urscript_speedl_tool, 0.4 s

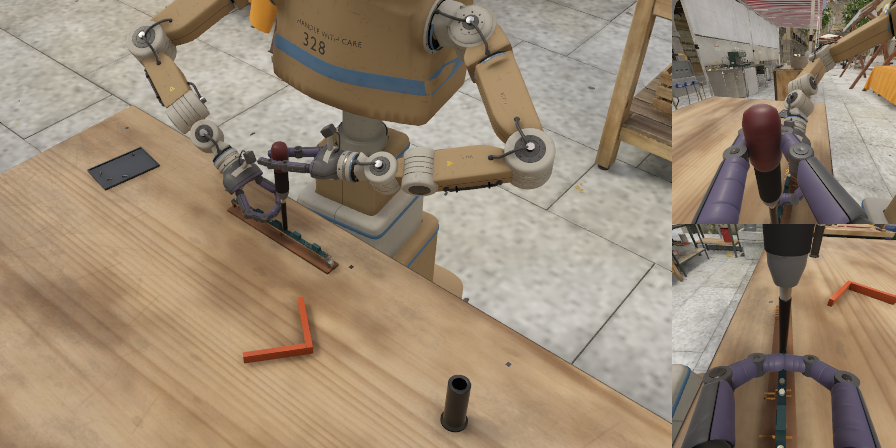R -146 1123 1269, 64 50 -58, -67 0 -74, 0, tips 0 -6 130, 0 4 130. L -131 954 1278, -90 10 43, 43 -1 90, 10, tips 0 -10 149, 0 -36 157. Base. Camera 1178, -1 67 74, 100 1 0

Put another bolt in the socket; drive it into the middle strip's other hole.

speedl(in_tool([0.000, 0.000, 0.000, 0.00, 0.00, 0.00]), a=5) # right
rq_move(255) # right
set_thumb([0.000, 0.000, 0.000]) # right
set_index([0.000, 0.000, 0.000]) # right
speedl(in_tool([0.000, 0.000, 0.000, 0.00, 0.00, 0.00]), a=5) # left
rq_move(255) # left
set_thumb([0.000, 0.000, 0.000]) # left
set_index([0.000, 0.000, 0.000]) # left
set_base([0.000, 0.000, 0.000])
